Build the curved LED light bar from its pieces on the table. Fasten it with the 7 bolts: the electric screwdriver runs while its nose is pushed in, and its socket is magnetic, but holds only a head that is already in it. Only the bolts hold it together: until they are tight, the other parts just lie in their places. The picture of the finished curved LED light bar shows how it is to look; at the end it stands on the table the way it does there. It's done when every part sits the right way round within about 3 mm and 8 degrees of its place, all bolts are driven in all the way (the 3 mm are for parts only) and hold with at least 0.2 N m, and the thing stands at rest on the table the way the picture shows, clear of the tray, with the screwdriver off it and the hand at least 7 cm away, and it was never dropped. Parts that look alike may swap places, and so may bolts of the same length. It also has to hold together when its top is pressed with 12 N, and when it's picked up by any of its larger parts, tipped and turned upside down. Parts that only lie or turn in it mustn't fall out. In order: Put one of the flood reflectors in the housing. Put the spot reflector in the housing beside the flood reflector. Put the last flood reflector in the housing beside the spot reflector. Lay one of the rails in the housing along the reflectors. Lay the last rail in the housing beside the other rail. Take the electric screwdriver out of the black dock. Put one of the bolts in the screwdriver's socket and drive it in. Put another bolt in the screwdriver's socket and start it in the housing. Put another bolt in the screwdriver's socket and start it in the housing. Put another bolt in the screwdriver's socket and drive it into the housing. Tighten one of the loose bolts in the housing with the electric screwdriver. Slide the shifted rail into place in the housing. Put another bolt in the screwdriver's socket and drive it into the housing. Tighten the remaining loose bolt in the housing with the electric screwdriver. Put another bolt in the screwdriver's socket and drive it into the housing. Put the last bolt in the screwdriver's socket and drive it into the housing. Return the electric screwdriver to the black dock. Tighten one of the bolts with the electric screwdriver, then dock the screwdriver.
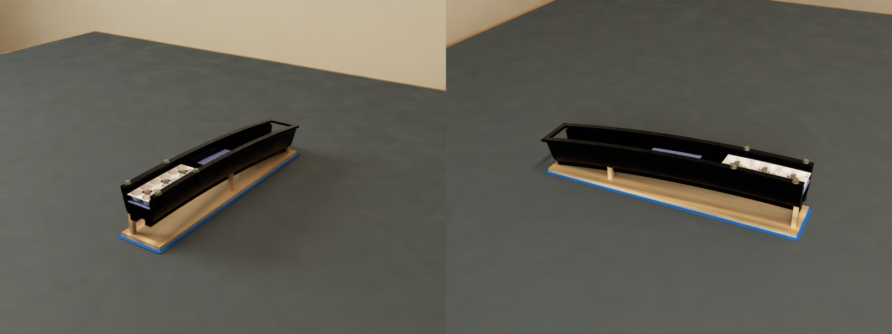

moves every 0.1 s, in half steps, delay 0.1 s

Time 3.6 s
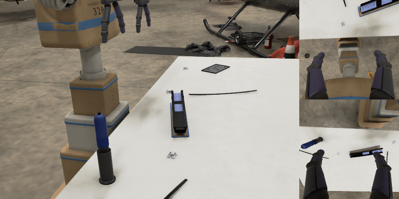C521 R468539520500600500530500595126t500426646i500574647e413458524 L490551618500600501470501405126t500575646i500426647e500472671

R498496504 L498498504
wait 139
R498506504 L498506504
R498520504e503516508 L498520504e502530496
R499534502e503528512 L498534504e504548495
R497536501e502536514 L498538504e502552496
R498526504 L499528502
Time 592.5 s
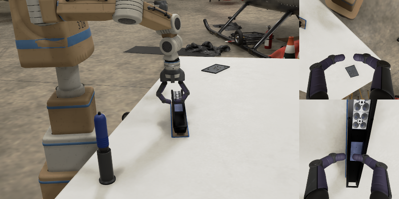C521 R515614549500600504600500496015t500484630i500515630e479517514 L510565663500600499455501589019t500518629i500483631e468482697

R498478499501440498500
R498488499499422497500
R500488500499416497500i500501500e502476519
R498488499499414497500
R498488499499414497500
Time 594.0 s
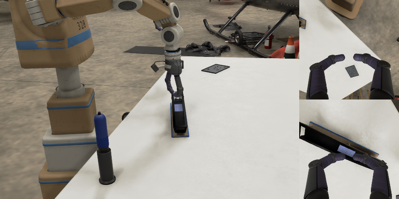C521 R516606550500600502457498590017t500483630i500516630e479508517 L510566664500600499455501589019t500518629i500483631e468483697

R496492500498414499500
R497490501498412499500e501500507
R500488500499416497500
R499490497499416497500e501502503
R501488498499414497500
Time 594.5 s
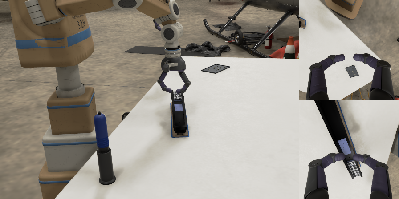C521 R516604550501600501407500536018t500483630i500517630e479506518 L510565664500600499455501589019t500518629i500483631e468482697

R498490499498414499500t500499500e500498509
R499488502498414499500e501500507
R498490499500414500500
R501488498500414500500
R500490500498416499500e501502507
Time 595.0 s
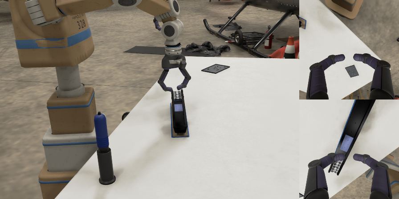C521 R516602550501600502408501460019t500482630i500517630e479504518 L510565663500600499455501589019t500518629i500483631e468482697

R499488502498414499500
R498492499500416500500i500501500e501504503
R498490499500416500500
R498490499500420500500e502500505
R498492499500436500500
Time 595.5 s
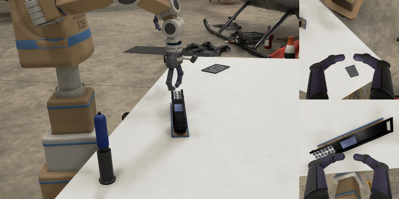C521 R517600549500600502461501408019t500482630i500518630e479503519 L510565663500600499455501589019t500518629i500483631e468482697

R498494499500456500500
R498496499500476500500
hold
hold
hold
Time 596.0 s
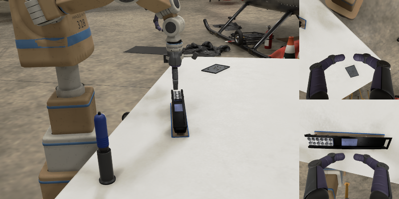C521 R517599549499600502496502400020t500482630i500518631e479502519 L510565664500600499455501589019t500518629i500483631e468482697

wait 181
Rt500497503i500503503
Rt500485511i500515512
Rt500466517i500536517
Rt500456513i500545512
Rt500462504i500539503
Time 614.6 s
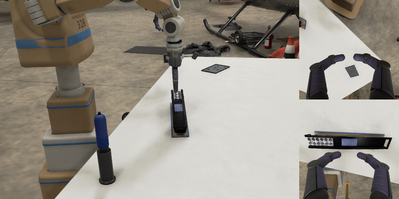C521 R517599549499600502495502400053t500465643i500535643e479502519 L510565663500600499455501589019t500518629i500483631e468482697

Rt500477498
hold
hold
hold
Ri500501500
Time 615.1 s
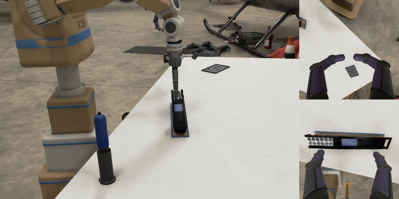C521 R517599549499600502495502400126t500426646i500573647e479502519 L510565663500600499455501589019t500518629i500483631e468482697

hold
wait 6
R496496498500502500500t500502500i500499500
R497490492500510500500t500506502i500492503
R498480484498522499500t500512504i500482505
R499466469498540499500t500521505i500467506
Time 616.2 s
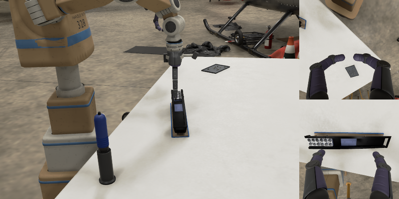C521 R517598548499600501491501400124t500429647i500570648e479502519 L510565664500600499455501589019t500518629i500483631e468482697

R499452453500558500500t500522503i500466503
R499444445500572500500t500523501i500465498
R501440444500576500500t500516499i500477496
R502438442500578500500t500489496i500512494
R502438442499578502500t500499495i500515496
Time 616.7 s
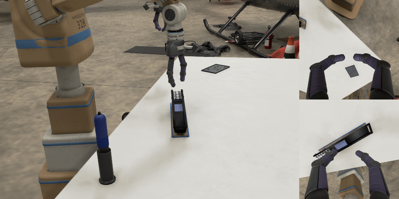C521 R518586536501600501438501421047t500460650i500524650e475497509 L510565663500600499455501589019t500518629i500483631e468482697

R503436440499580502500e483474488
R503440440499578502500t500502498i500497499e485468495
R501442444498576499500t500509500i500495500e483466499
R501444450498570499500t500511500i500495500
R499460464499550502500t500507500i500499500
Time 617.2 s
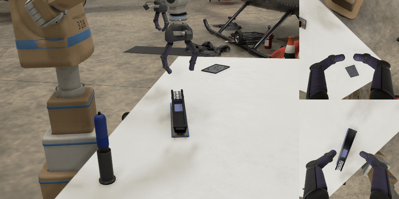C521 R519571521501600501402501479058t500461646i500535647e469489504 L510565663500600499455501589019t500518629i500483631e468482697

R500470476499532502500t500506499i500486498e500484511
R498488490498514499500t500514496i500472492
R496494498498506499500t500521494i500466488
R496498500t500497501i500509502
hold
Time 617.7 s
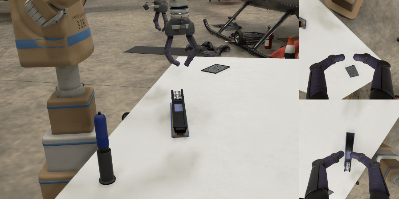C521 R519566517500600500400500501008t500482642i500506639e467486503 L510565663500600499455501589019t500518629i500483631e468482697

hold
hold
hold
hold
B500499495
B501498484
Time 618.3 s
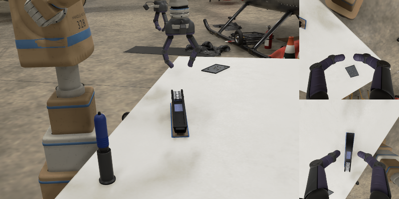C521 R520566516500600500400500501045t500469646i500530646e467486504 L510565663500600499455501589019t500518629i500483631e468482697

B502495469
B504493454
B504491443
B505490433
B505489428
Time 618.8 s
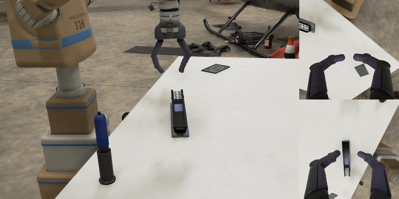C521 R507566497500600500401500515045t500469646i500530646e451486490 L519566644500600499469501595019t500518629i500483631e485482680

B505488423
B505488423
B505488427
B504490437
B504491446
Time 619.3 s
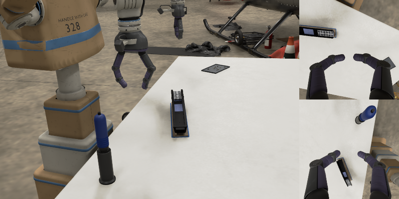C521 R480566469501600500408501538045t500469646i500530646e427486477 L527565609500600499493500600019t500518629i500483631e501482656

B503494459
B502496473
hold
hold
hold
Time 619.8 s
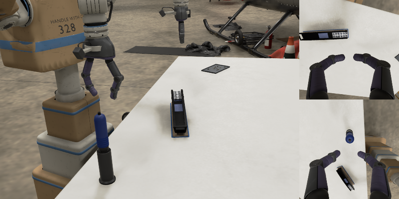C521 R464566457501600500413501550045t500469646i500530646e412486472 L528565590500600500505500600019t500518629i500483631e508482640

hold
hold
hold
hold
hold
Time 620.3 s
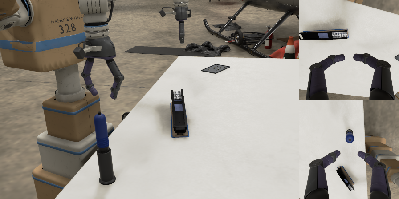C521 R464566458500600500413500550045t500469646i500530646e412486472 L528565590500600499505501600019t500518629i500483631e508482640

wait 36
R497498503500502500500
R497498501500512500500
R496498498500526500500
R494500495500548500500e504502502
R492502494500568500500
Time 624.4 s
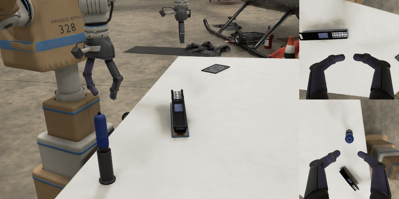C521 R464566457500600500420500561045t500469646i500530646e412486472 L528565590500600499505501600019t500518629i500483631e508482640

R490502493498580499500e501504498
R488502492498584499500
R489502491501588498500e499506497
R491504491501586498500
R492504494500586500500e503508497
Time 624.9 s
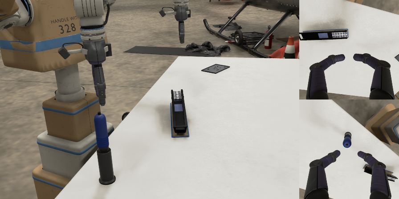C521 R462567454500600500482500598045t500469646i500530646e411487471 L528565590500600499505501600019t500518629i500483631e508482640

R492504494500586500500e504504500
R490510493500578500500
R490518493500566500500
R491524496500540500500
R496526500500514500500
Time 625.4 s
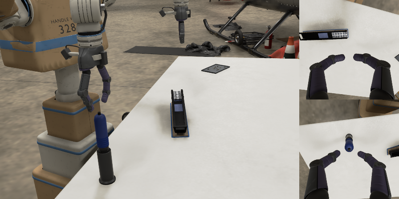C521 R461571452500600500547500588045t500469646i500530646e410490469 L528565590500600499505501600019t500518629i500483631e508482640

R497518501
hold
hold
hold
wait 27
R498512505
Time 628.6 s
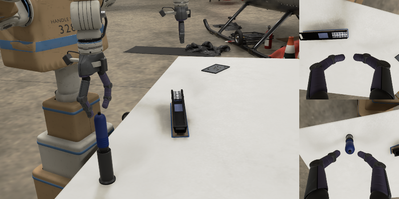C521 R461574452499600500549500587045t500469646i500530646e410492468 L528565590500600499505501600019t500518629i500483631e508482640

R498534505
R498550505498500499500
R498556504
R498556504
R498556504e512530499
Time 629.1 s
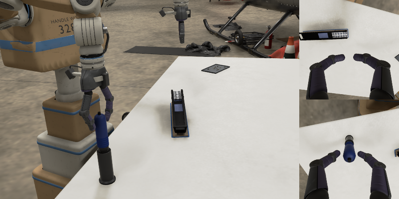C521 R461585452499600499549501587045t500469646i500530646e410497466 L528565590500600499505501600019t500518629i500483631e508482640

R499556502
R498556504
R498542504
hold
hold
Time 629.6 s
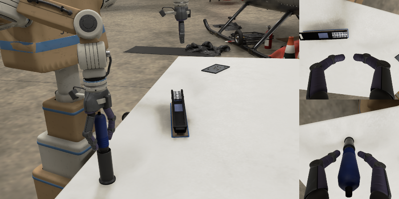C521 R461599452499600499549501587045t500469646i500530646e412505465 L528565590500600499505501600019t500518629i500483631e508483640

R497496503
hold
hold
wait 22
R499498502t500502500i500497500
R501500503t500506499i500492499
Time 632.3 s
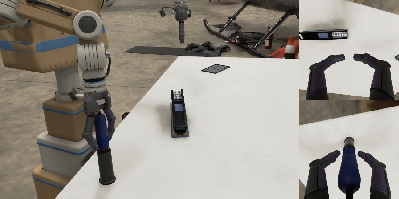C521 R461599452500600499549501587045t500469646i500530646e412505465 L528565590500600499505501600019t500518629i500483631e508483640

R501502503t500510498i500486497
R499504502t500515496i500480494
R499504502t500498501i500504501
R497504501i500507502
Rt500495502i500507503
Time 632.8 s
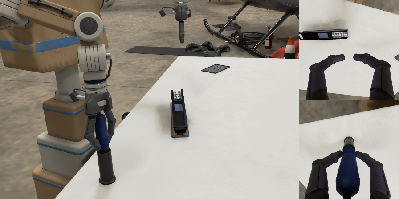C521 R461600452500600499549501587031t500475645i500523645e412506465 L528565590500600499505501600019t500518629i500483631e508483640

R497502501500502500500t500498501i500503501
Rt500501500i500499500
R498500504t500506499i500492498
Rt500511497i500484495
Rt500516495i500476492
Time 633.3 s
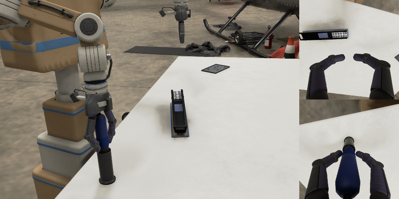C521 R461600452500600499550501587031t500476646i500523646e412507465 L528565590500600499505501600019t500518629i500483631e508483640

Rt500516494i500479492
hold
Rt500517494i500479492
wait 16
R497498503
R497492503
R498480504
R498462504
R497444503
R497430503500498500500
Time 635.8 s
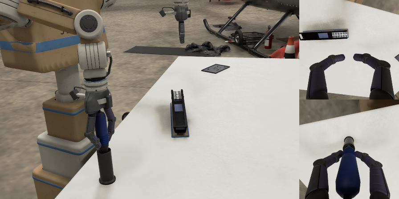C521 R461597452500600499550501587026t500478645i500521646e412505465 L528565590500600499505501600019t500518629i500483631e508483640

R497426503
R497422503
R496418500
R497418501
R497426501e508460521
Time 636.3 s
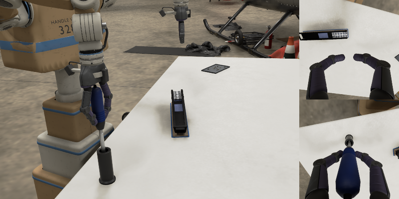C521 R461579452500600499549501587026t500478645i500521646e409495466 L528565590500600499505501600019t500518629i500483631e508483640

R498446504t500516495
R498468504500500500500
Re509492509
Ri500478491
Rt500515494
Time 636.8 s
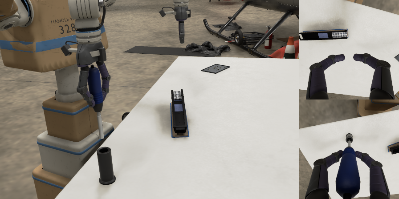C521 R461568452500600500549500587026t500478646i500521646e409488469 L528565590500600499505501600019t500518629i500483631e508482640

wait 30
Lt500501500i500499500
R502494510500498500500i500478492 L501504507500504500500
R508494521500496500500 L508514517500510500500t500502501i500498500
R518494539500490500500 L518532532500520500500
R527492556500482500500 L531550547500532500500t500502500i500498500
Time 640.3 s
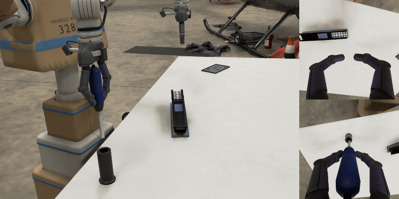C521 R462568453500600500548500588026t500478646i500521646e410488470 L529567591500600499508501600021t500519630i500481631e509483641

R533490568500478500500t500516494 L537562559500538500500
R538492572498478499500 L542568563498542499500t500502500i500498500
R538492572500478500500i500478491 L542568563498544499500
R538492572500476500500 L540570562500544500500t500502500i500498500e520556529
R538492572500476500500 L539566559500542500500e520564529
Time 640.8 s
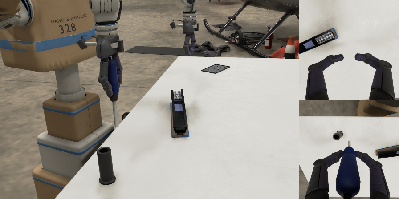C521 R471567469500600499531501595026t500478646i500521646e417486475 L539583605499600499541501591026t500522630i500479631e513491649

R538494572500476500500 L540564558499542497500
R537494569500478500500 L533550548499534497500i500499500e510544516
R534494566500478500500 L522532534501522498500
R524492553500482500500 L510514518501512498500
R515494535501488498500
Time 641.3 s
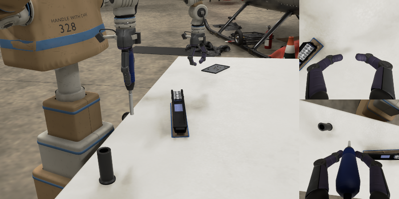C521 R481566487500600498511502599026t500478646i500521646e427485485 L548598618499600499567501574029t500523630i500477631e516504656

R505494518501494498500
hold
hold
hold
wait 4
B500501500
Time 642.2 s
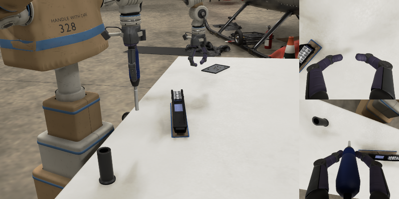C521 R484566492500600499505501600026t500478646i500521646e429485489 L549599619500600499569501573029t500523630i500477631e516504656

B499507500
B498516500
B497526500
B495535500
B494543500
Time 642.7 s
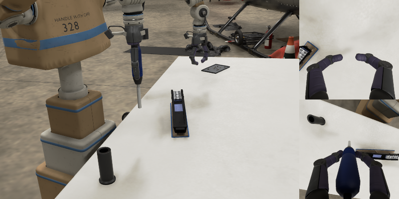C521 R486566499500600499505501600026t500478646i500521646e431485494 L552598625500600500569500572029t500523630i500477631e519504662

B494551499
B493557499
B492562500
B491567500
B491568500
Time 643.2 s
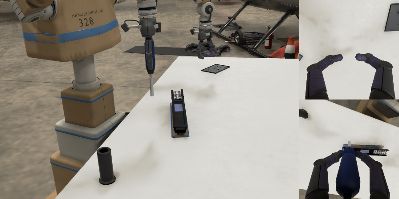C521 R497566525500600499505501600026t500478646i500521646e441485519 L563598652500600500569501572029t500523630i500477631e529504686

B491569500
B491567500
B491566500
B492562500
B493557500
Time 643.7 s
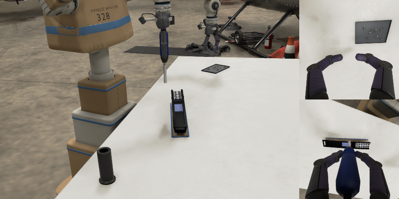C521 R510566558500600499505501600026t500478646i500521646e454485551 L576599684500600499569501572029t500523630i500477631e542504719

B494549500
B494543500
B496533500
B497524500
B498514500
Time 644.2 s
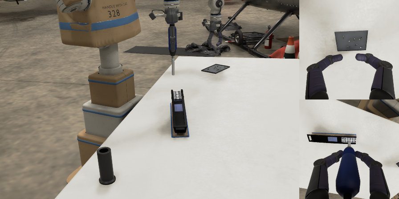C521 R519565580500600498505502600026t500478646i500521646e464485576 L585599706500600499569501572029t500523630i500477631e552504743

hold
hold
hold
hold
hold
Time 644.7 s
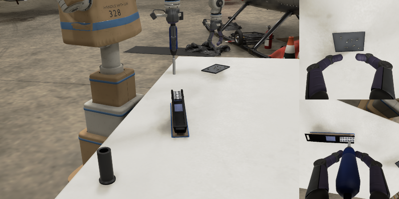C521 R519566580500600499505501600026t500478646i500521646e465485577 L585598707500600500569501572029t500523630i500477631e552504744

hold
hold
hold
hold
hold
